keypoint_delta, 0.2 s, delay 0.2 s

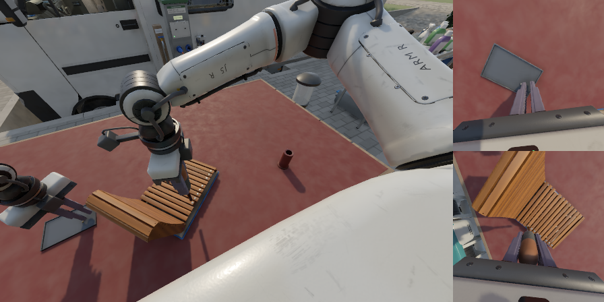R -118 380 201, 0 100 0, -13 0 99, 33. L -474 522 165, 2 100 4, 37 -5 93, 10. Base. Head -25 50. Camera 554, 0 77 64, 100 0 0

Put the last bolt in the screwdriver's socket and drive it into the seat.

R500499500496500533505500467 L498502499492499502511499498 B500500500
